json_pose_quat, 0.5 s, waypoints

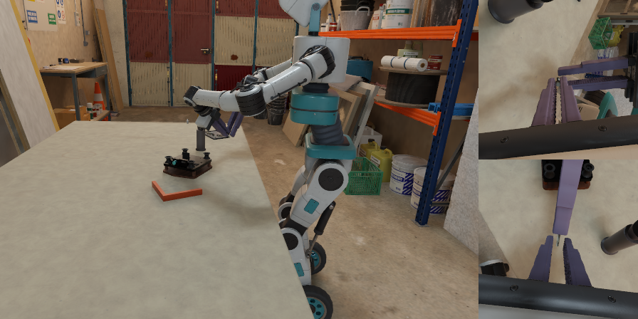R 390 61 96, 26 54 -80, 89 -46 -3, 19. L 405 90 107, -37 -64 -67, -30 -60 74, 8. Base. Camera 131 1553 491, 13 -94 -32, -99 -15 4
{"right": {"position": [0.390, 0.061, 0.096], "rotation": [0.175, -0.814, -0.487, -0.264], "gripper": 0.019}, "left": {"position": [0.405, 0.090, 0.107], "rotation": [0.389, 0.888, -0.218, -0.111], "gripper": 0.008}, "base": [0.000, 0.000, 0.000]}

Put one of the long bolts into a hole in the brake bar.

{"right": {"position": [0.393, 0.029, 0.115], "rotation": [0.182, -0.866, -0.410, -0.222], "gripper": 0.013}, "left": {"position": [0.426, 0.117, 0.121], "rotation": [0.329, 0.920, -0.192, -0.094], "gripper": 0.000}}
